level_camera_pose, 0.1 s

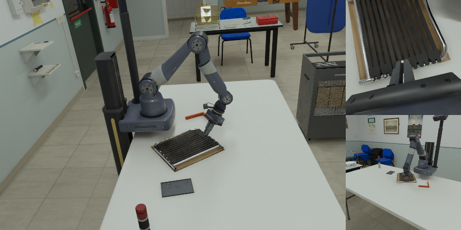R 100 932 1472, -51 84 -17, -47 -10 88, 6. Base. Camera 986, -5 48 88, 100 10 0
R525733618449584483453490588006 B500500500

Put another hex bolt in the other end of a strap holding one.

R527735623454585475451498587000
